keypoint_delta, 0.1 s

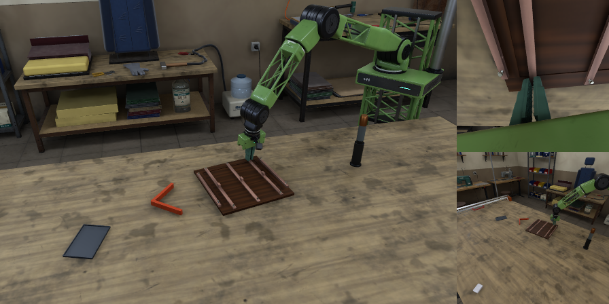R 83 864 1421, -7 99 10, -83 0 -56, 6. Base. Camera 874, 0 50 87, 100 1 0

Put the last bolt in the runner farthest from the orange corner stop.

R494502497505500495509500513 B500500500
